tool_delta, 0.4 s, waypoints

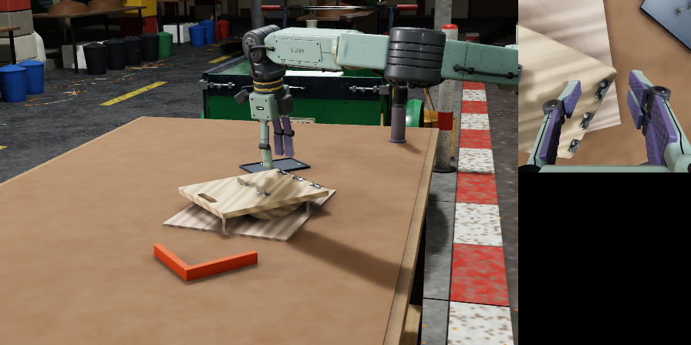R 29 400 1513, 9 99 13, 53 -16 83, 58. Base. Camera 483, -1 28 96, 100 2 0

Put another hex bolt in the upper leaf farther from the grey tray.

R591627509515497542464 B500500500
